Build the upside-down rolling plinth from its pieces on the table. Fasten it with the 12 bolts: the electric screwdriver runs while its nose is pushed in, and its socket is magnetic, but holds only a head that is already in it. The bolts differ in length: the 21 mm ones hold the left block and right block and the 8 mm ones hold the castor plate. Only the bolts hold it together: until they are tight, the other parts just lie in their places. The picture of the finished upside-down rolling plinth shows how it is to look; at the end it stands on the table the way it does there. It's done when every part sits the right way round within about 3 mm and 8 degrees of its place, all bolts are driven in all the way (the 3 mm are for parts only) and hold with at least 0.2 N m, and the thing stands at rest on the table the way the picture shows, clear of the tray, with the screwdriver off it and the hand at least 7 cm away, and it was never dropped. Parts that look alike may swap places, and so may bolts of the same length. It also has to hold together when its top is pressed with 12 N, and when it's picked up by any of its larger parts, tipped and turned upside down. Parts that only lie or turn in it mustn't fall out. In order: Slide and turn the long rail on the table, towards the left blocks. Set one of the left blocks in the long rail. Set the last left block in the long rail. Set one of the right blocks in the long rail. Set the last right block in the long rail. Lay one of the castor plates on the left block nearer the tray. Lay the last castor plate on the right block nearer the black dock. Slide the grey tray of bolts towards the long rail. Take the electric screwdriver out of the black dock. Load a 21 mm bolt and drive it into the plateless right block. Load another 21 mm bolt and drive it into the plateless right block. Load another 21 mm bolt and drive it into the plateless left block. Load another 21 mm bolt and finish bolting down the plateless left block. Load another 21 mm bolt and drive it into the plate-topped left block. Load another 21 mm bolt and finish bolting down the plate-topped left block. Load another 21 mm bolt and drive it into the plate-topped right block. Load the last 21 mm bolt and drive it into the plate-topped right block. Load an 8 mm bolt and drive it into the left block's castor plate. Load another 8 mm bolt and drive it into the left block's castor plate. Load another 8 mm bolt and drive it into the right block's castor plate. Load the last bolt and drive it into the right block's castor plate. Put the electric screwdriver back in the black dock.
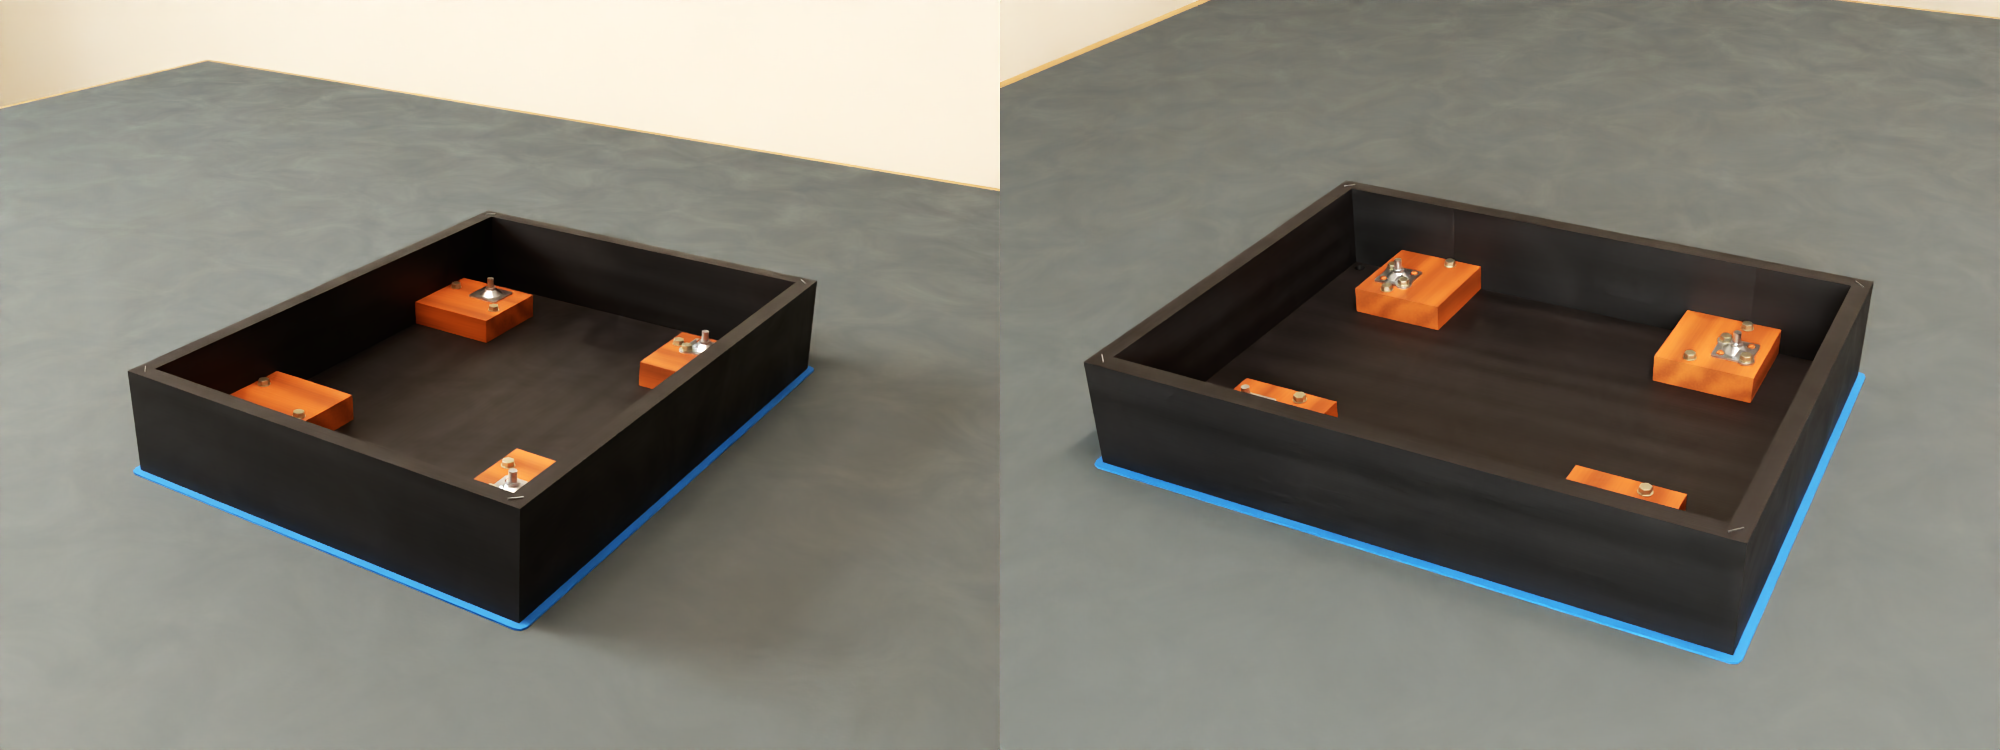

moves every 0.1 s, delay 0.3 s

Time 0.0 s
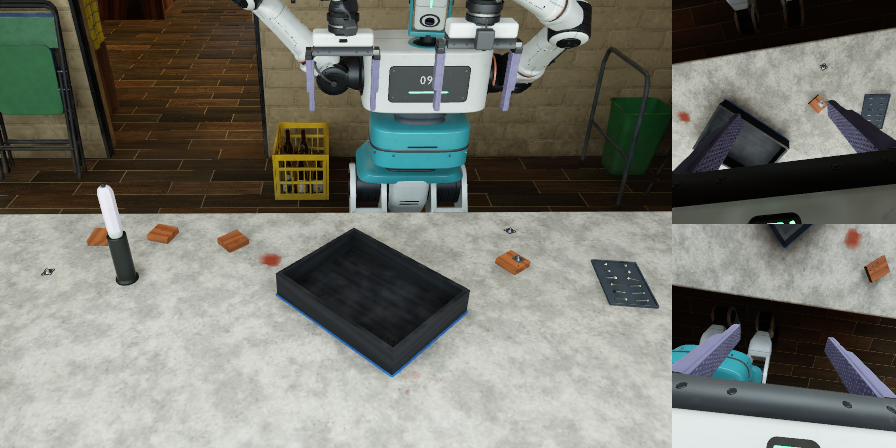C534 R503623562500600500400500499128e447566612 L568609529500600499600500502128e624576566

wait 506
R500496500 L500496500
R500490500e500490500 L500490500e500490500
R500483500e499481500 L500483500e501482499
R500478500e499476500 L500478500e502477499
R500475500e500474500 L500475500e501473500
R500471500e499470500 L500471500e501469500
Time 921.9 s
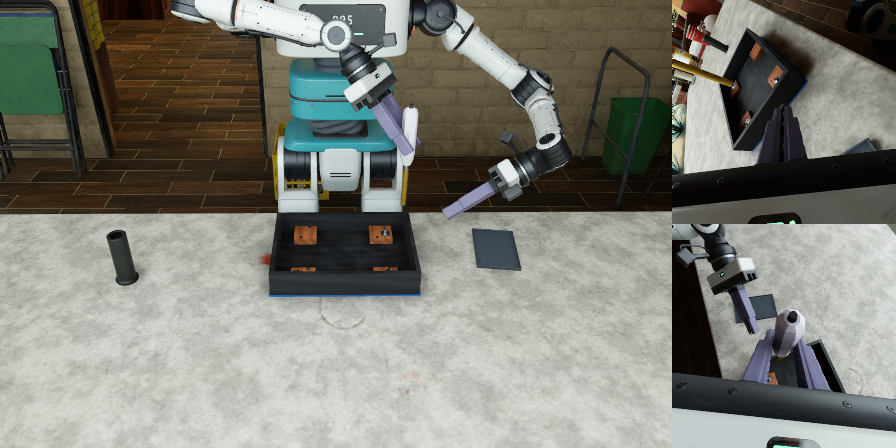C534 R540625516557577472455500411028e428560551 L561671525417555490532561572002e625628606

R511497505500498500500 L495496499514492509500
R509497505500498500500 L495496499515492508500
R508497505 L496496498515492508500
R508498504500499499500 L495496498515493508500
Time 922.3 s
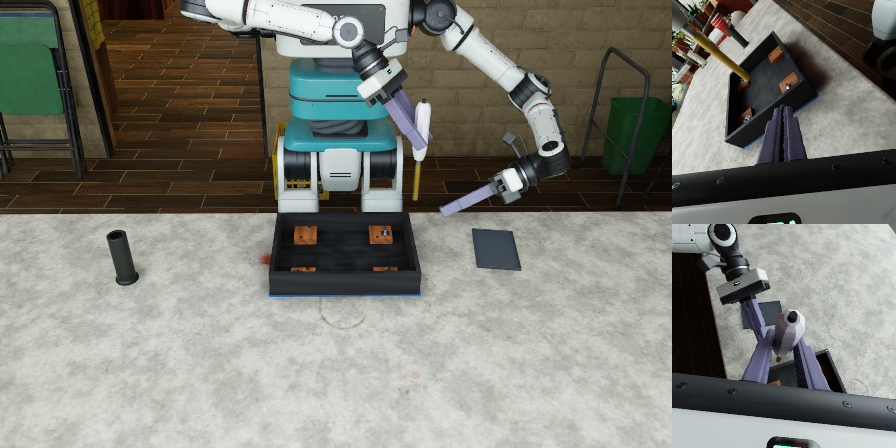C534 R546623519558577473459500409028e433560551 L559669524412546490514546588002e624630605

R507499503500498499500 L495496499515494509500
R505500502 L495496499515494509500
R502501501 L496496499515495508500
R501502501 L494497499513496507500
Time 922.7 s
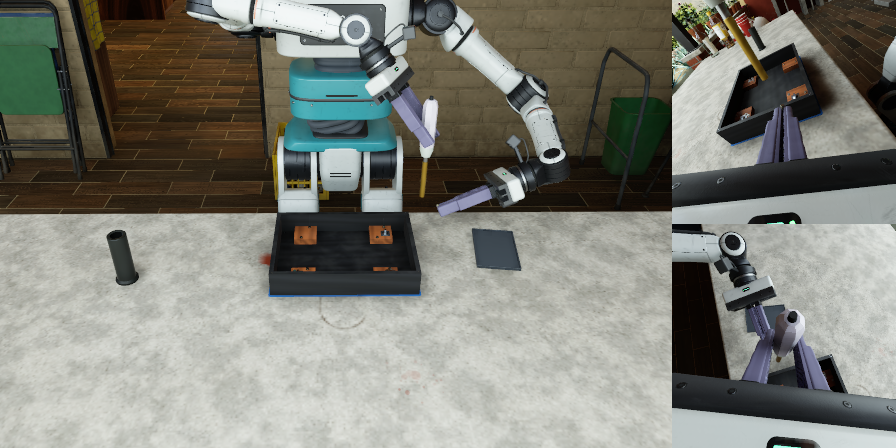C534 R550623520559576475461500408028e436560550 L557667523408537489499525597002e623631605

R500503501 L490498499510497505500
R500503501 L487499499506498503500e499500499
R501502501 L488498498503499501500
R501502500 L490499498
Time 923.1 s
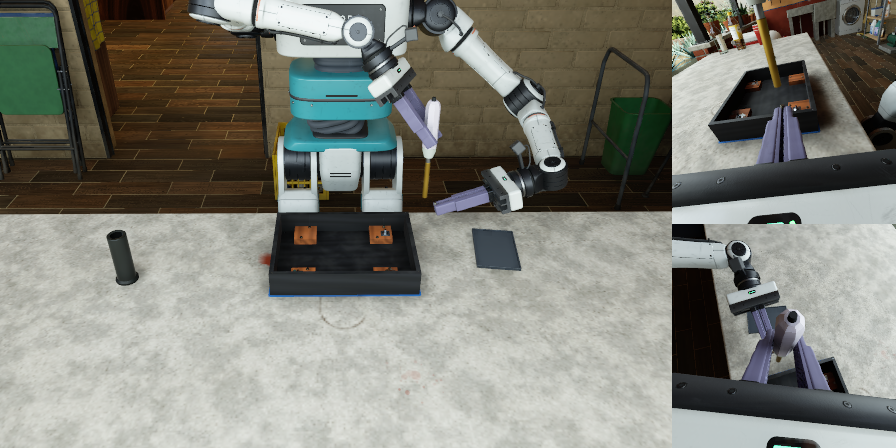C534 R551624521560576475461500408028e437561550 L554666523405528489490503599002e621633604

L493500500
R499501500 L495500500
hold
R499501500
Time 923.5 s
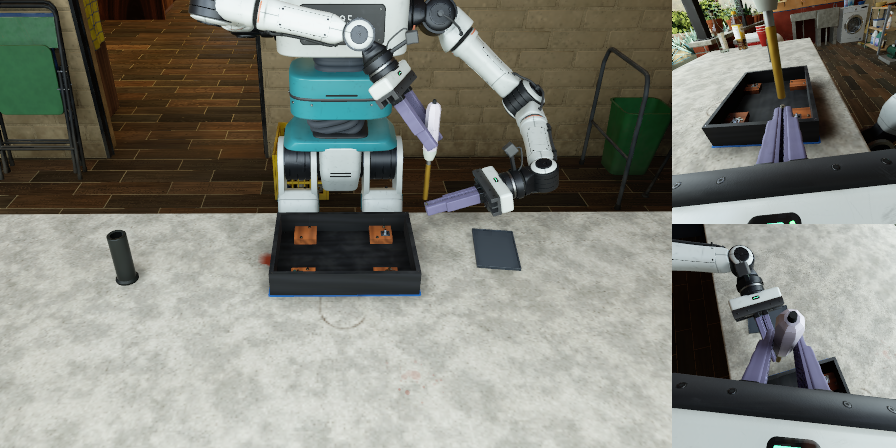C534 R552625521560576475461500408028e437561550 L549665522404527489489498599002e620634603

R500500500
hold
hold
hold
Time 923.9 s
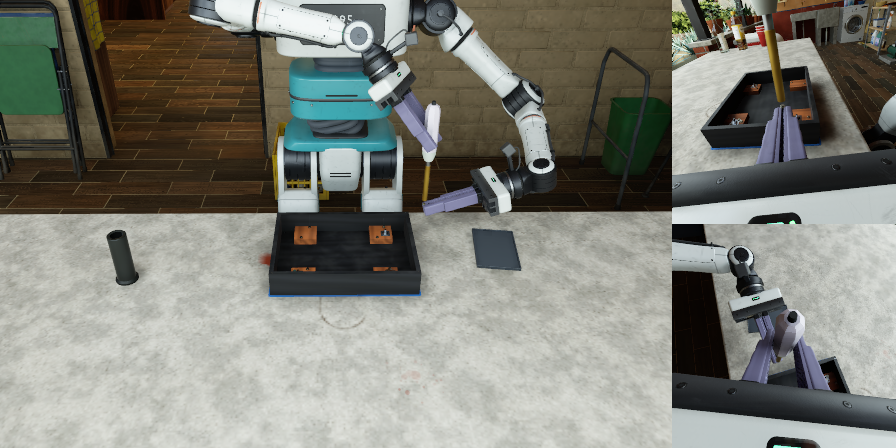C534 R551626521560576475461500408028e437561550 L549665522404527489488499599002e620634603

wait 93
R499501500
R499502500
R500503501
R500503501
R500502500
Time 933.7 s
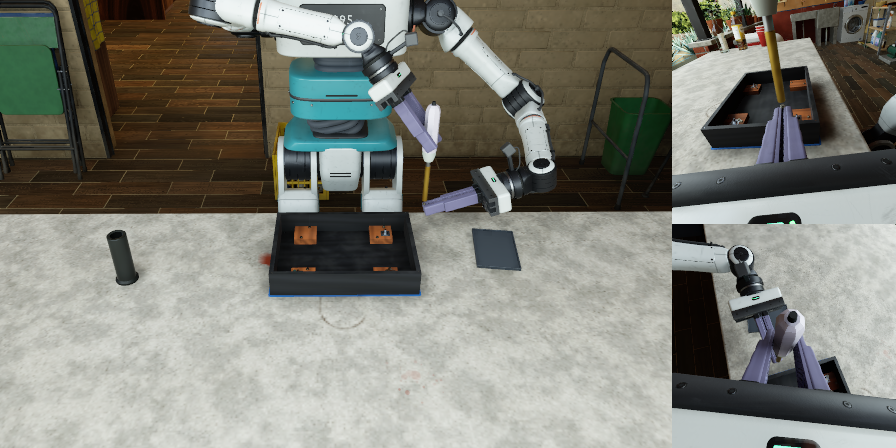C534 R551626521560576475461500408028e437562550 L549665522404527489489499599002e620634603

R500501500
R500501500
R500501500 L500500500500499500500
R500500500500504500500 L500499500500496500500
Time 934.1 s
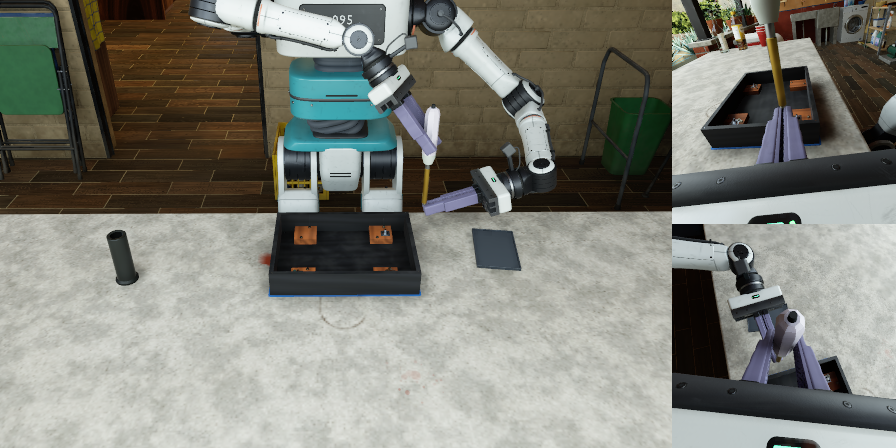C534 R551628521560576475461500408028e437562549 L549665522404527489489499599002e620634603

R500499500500508500500e507487504 L500499500500492500500
R500499500499512500500 L500499500499488501500
R499500499500515500500 L500499500500485501500
R499500499500517500500 L500499500500483500500
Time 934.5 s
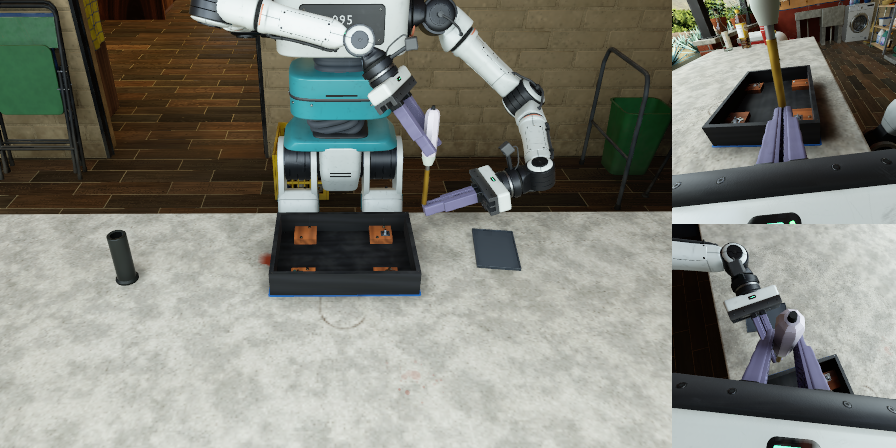C534 R551628521559576473457500409028e438562550 L549665522405528485484498599002e621634605

R499499499500518500500 L500499500500482500500
R499499499500517500500 L500500500500483500500
R499499499500516499500 L501500499500485500500
R499500499499513499500 L501500499500488500500
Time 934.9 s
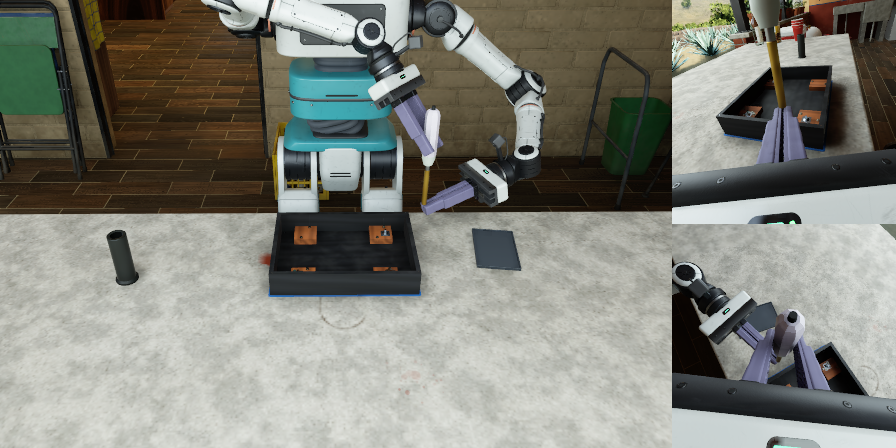C534 R551628520550577460438500422028e444555552 L548665522411527463461499592002e625632617

R499500500499509499500 L500500500500492500500
R499500500 L500500500499496501500
R500500500500501500500
L499500500500500500500
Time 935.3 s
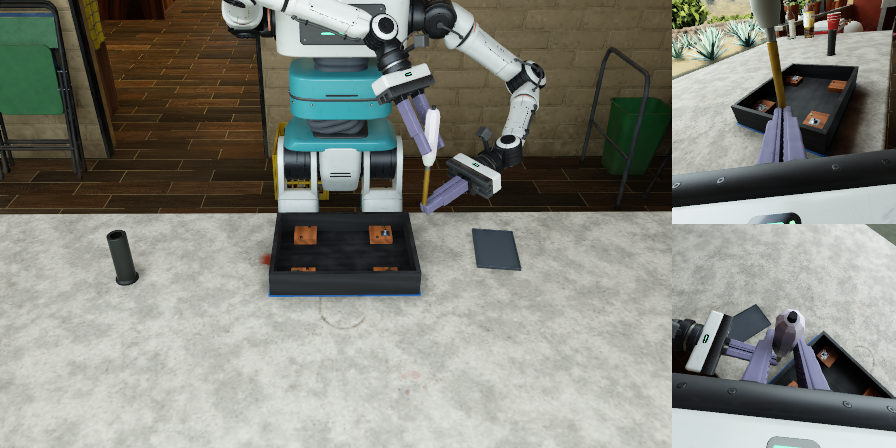C534 R550628520540576450422500437028e451552554 L549665522422528445442499581001e627629627

hold
hold
hold
hold
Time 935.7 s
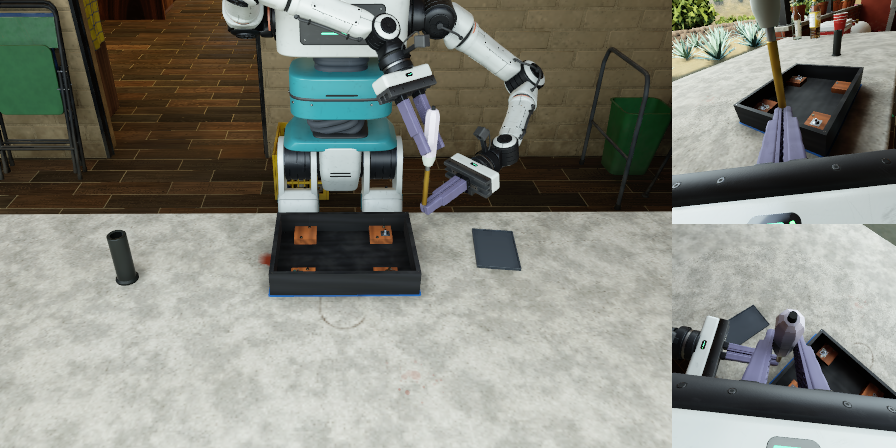C534 R550628519539576448421500439028e452552554 L549665522423527442440499580001e627629629

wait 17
L500500500500500500515
L500500500500500500513
hold
hold
hold
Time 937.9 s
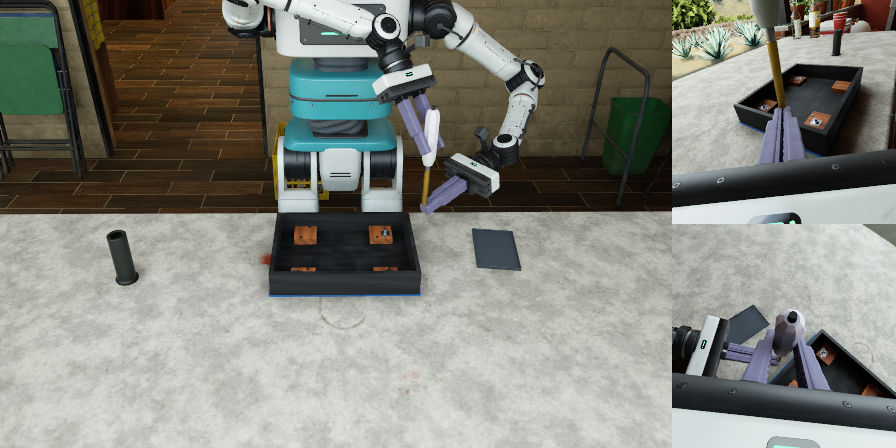C534 R550628520539576448421500439028e453552554 L549665522423527443440499580001e627629629

hold
L501500501
L506500504
L512499507
L519492505
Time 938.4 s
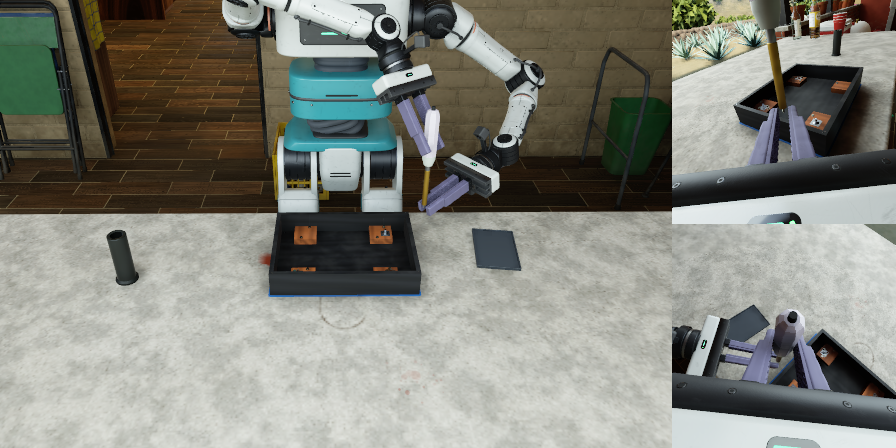C534 R550628520539576449421500439028e452552554 L549665522423527443440499580014e627629629

L525485500
L529480495
R499499500 L531477493
R494497497 L528477493
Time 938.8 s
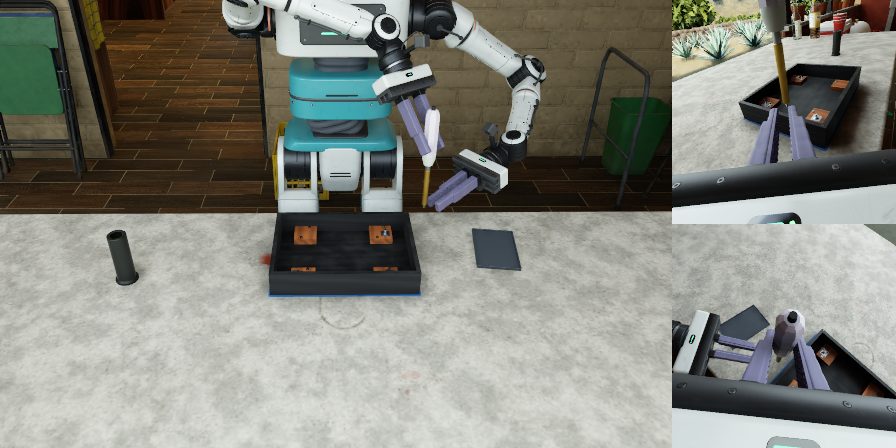C534 R550628520539576449421500439028e452552554 L555663524423527443440499580014e628627632

R487495494 L524480493
R476497488500499500500 L517486495e502497499
R467501482500498500500 L511491496
R460503478e462502500 L505495498
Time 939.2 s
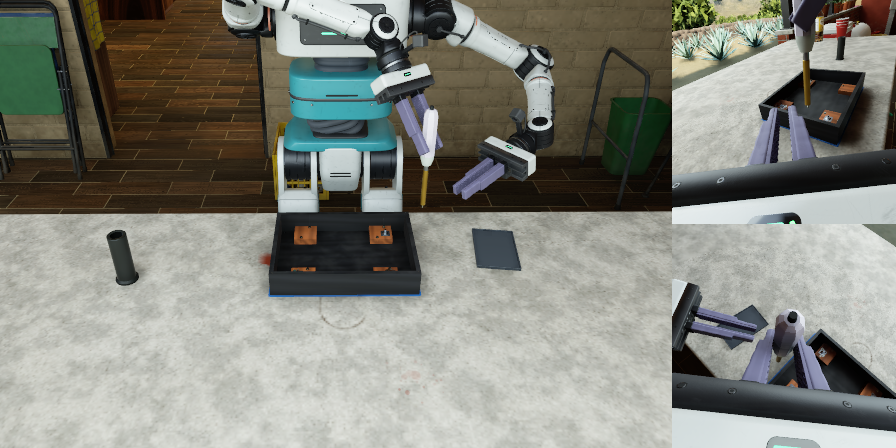C534 R548627518539576449421500439028e449552554 L569652521423527443440499580014e633619632

R457503476500499501500
R456503476500498501500
R456504477
R455504477500499500500
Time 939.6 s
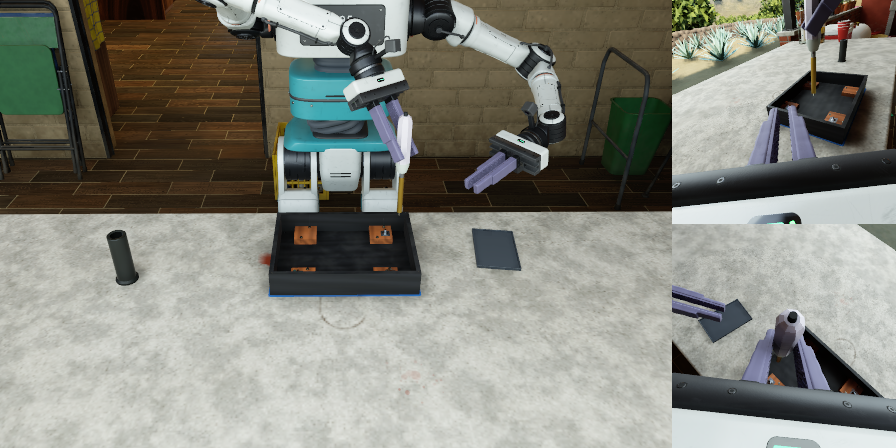C534 R533628510541576449422500438028e437552554 L573650520423527443440499580014e633618632

R455503476500499500500e464506509
R456503476500499500500 Le498503500
R456503476500499500500
R455503477500498500500
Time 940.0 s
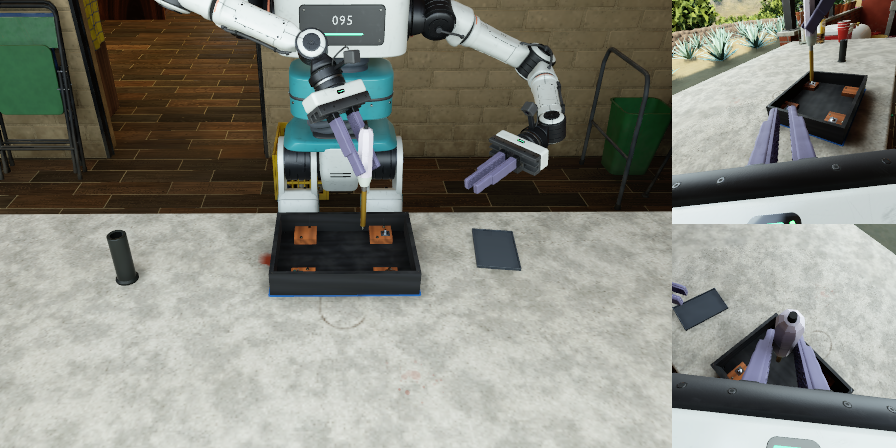C534 R513630500542577451424500435028e419556556 L572650520423527443440499580014e633618632

R456504478
R463512481499499501500
R472520484499499501500
R485523491e495512499
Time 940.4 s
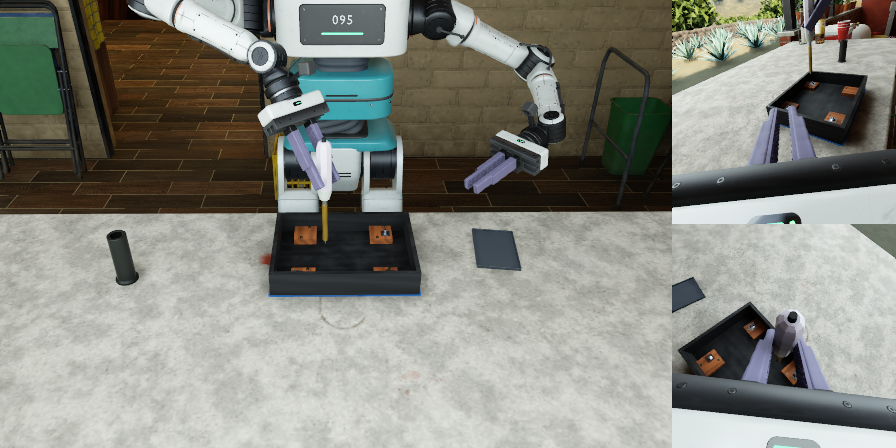C534 R491632488543577452425501433028e401562561 L572650520423527443440499580014e632619633

R496522498
R500517501
R500511501
R500506500
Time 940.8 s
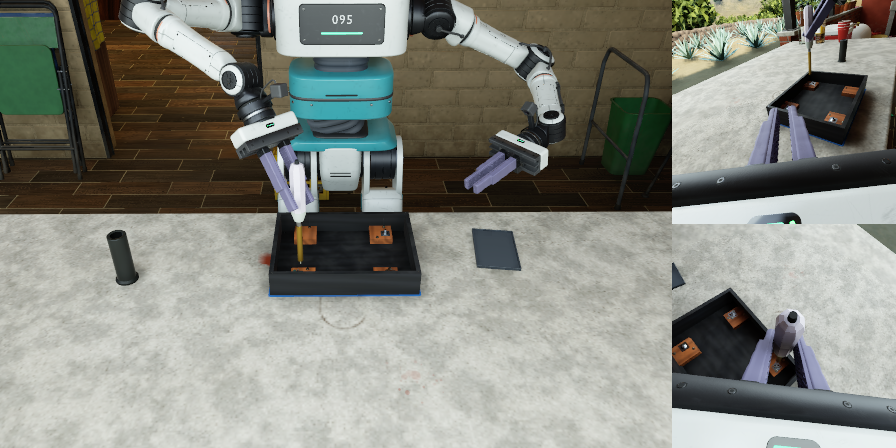C534 R483641483543577452426500433028e398567562 L572649520423527443440499580014e632619632

R501503500
hold
hold
hold
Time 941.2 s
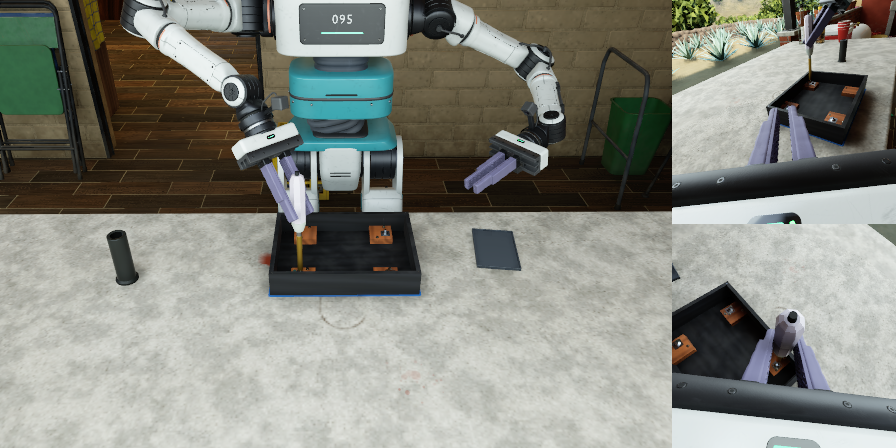C534 R483646483543577452426500433028e399570561 L572650520423527443440499580014e632619632

hold
hold
hold
hold
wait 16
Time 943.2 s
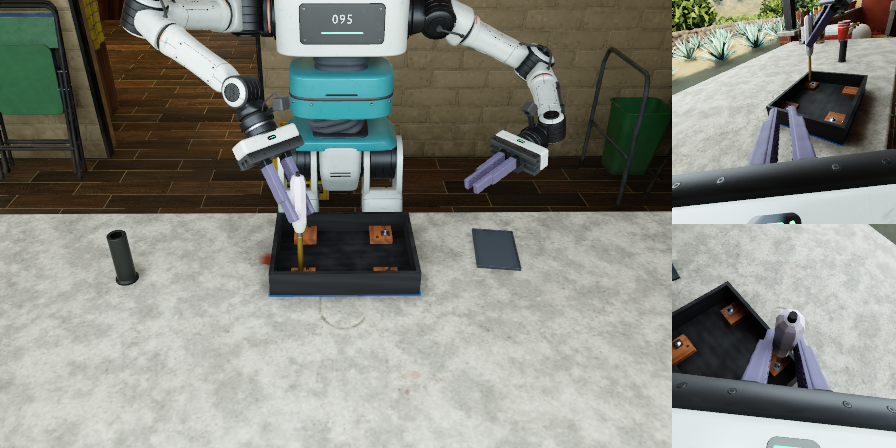C534 R484646483543577452426500433028e399570561 L572650520423527443440499580014e632619632

hold
hold
hold
hold
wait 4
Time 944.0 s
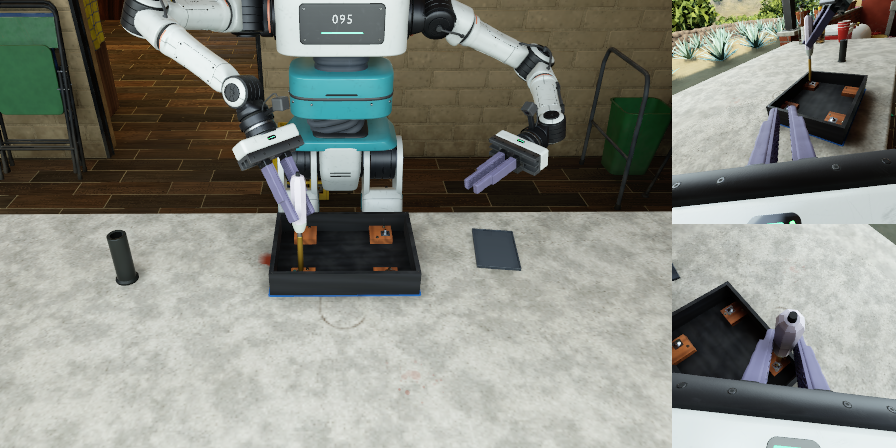C534 R484646483543577452426500433028e399570561 L572650520423527443440499580014e632619632

hold
hold
hold
hold
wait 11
